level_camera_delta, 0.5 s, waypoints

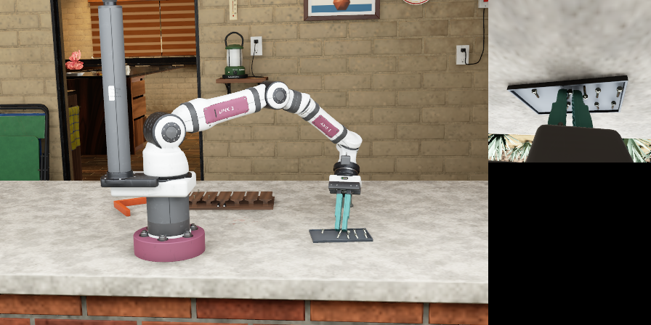R 239 469 1604, -17 80 -58, 96 0 -29, 6. Camera 487, 0 18 98, 100 2 0

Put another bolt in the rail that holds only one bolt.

R493478507501502497494
